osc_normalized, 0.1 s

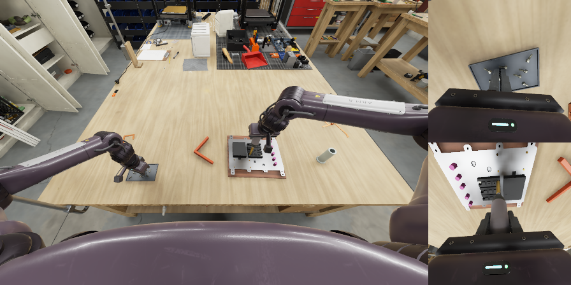R 530 -198 187, 37 0 -93, 0 100 1, 36. L 419 367 15, 0 0 -100, 32 95 0, 3. Base. Head 0 55. Camera 128 0 717, 57 0 -82, 0 -100 0

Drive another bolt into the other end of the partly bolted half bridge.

[0.000, 0.005, -0.003, 0.000, 0.000, 0.000, 1.00, 0.000, 0.000, 0.000, 0.000, 0.000, 0.000, 1.00, 0.000, 0.000, 0.000, 0.000, 0.000]
